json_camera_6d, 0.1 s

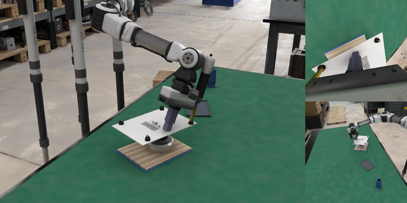R 47 80 1211, -32 93 16, -79 -17 -59, 0. Base. Camera 670, -1 -92 -40
{"arm": {"position": [0.047, 0.080, 1.211], "rotation": [0.527, 0.321, -0.787, -0.786, -0.168, -0.595], "gripper": 0.000}, "base": [0.000, 0.000, 0.000]}

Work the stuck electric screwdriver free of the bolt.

{"arm": {"position": [0.046, 0.105, 1.224], "rotation": [0.529, 0.337, -0.779, -0.775, -0.181, -0.605], "gripper": 0.000}, "base": [0.000, 0.000, 0.000]}
